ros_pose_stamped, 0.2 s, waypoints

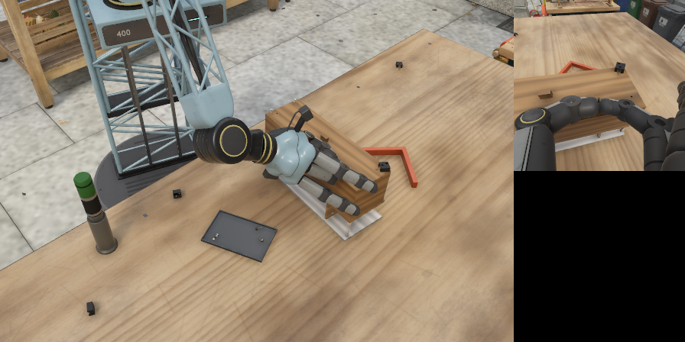R 769 252 941, 3 88 -48, 100 -3 1, 0, tips 0 -13 158, 30 114 166, 0 9 161, -30 115 164. Base. Camera 1377 -184 1638, -65 28 -71, 39 92 0
pose: {position: {x: 0.7687, y: 0.2520, z: 0.9409}, orientation: {x: -0.614, y: -0.600, z: -0.370, w: 0.353}}
gripper: {position: 0.0000}
thumb: {thumb_x: 0.0000, thumb_y: -0.0127, thumb_z: 0.1582}
index: {index_x: 0.0303, index_y: 0.1142, index_z: 0.1655}
middle: {middle_x: 0.0000, middle_y: 0.0088, middle_z: 0.1606}
ring: {ring_x: -0.0303, ring_y: 0.1153, ring_z: 0.1645}
base: {forward: 0.0000, left: 0.0000, turn_left: 0.000}

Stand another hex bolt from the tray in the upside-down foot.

gripper: {position: 0.0003}
thumb: {thumb_x: 0.0000, thumb_y: -0.0114, thumb_z: 0.1572}
index: {index_x: 0.0303, index_y: 0.1141, index_z: 0.1656}
middle: {middle_x: 0.0000, middle_y: 0.0056, middle_z: 0.1588}
ring: {ring_x: -0.0303, ring_y: 0.1134, ring_z: 0.1651}
